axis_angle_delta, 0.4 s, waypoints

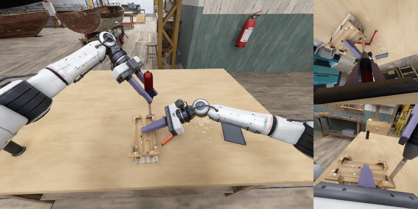R 446 42 847, -4 89 -46, 100 5 0, 0. L 522 6 980, -36 -63 -69, 87 -50 0, 36. Base. Camera 152 -3 1276, 73 -2 -68, -3 -100 0

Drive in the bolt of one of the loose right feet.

right position: -0.1 -0.1 -0.6; rotation: -0.97 0.22 0.10 0.8
left position: 0.0 0.0 0.0; gripper: 0.0
base: 0.0 0.0 0.0
